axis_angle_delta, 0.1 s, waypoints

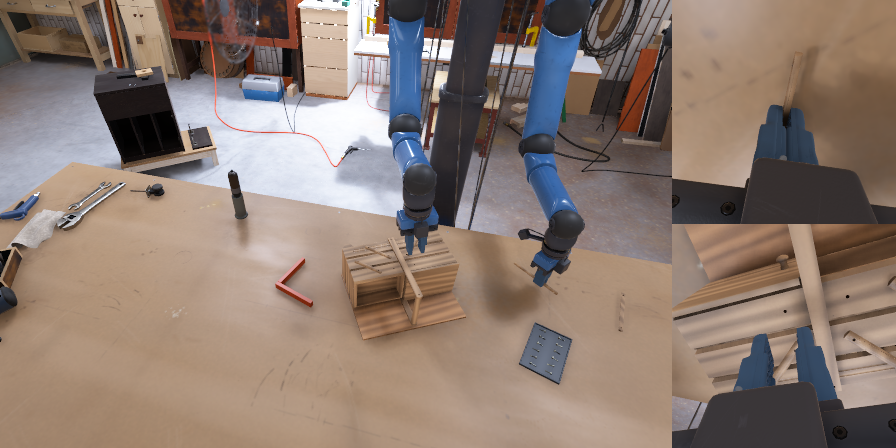R 606 -69 180, -2 7 -100, 41 -91 -8, 22. L 498 298 37, -4 3 -100, 76 -65 -5, 5. Base. Camera 1398 -59 948, -72 -21 -67, -27 96 -1

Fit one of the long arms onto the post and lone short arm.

right position: -2.0 7.0 3.9; rotation: 0.63 0.16 -0.76 17.3
left position: 1.9 -3.4 3.2; rotation: -0.78 -0.34 -0.52 14.5; gripper: 0.6
base: 0.0 0.0 0.0
